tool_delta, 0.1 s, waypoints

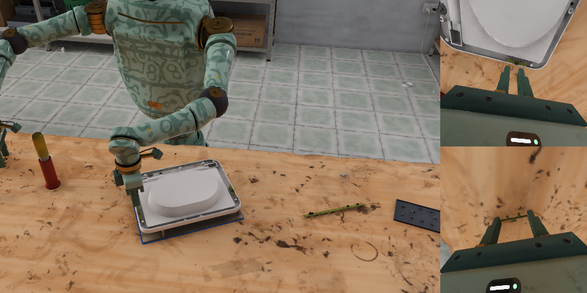R -764 909 1135, -1 100 0, 22 1 -98, 56. L -245 837 856, 0 100 1, 35 1 -94, 16. Base. Camera 937, 0 60 80, 100 0 0

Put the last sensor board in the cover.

R520496473505496492496 L493483469503502489504 B500500500
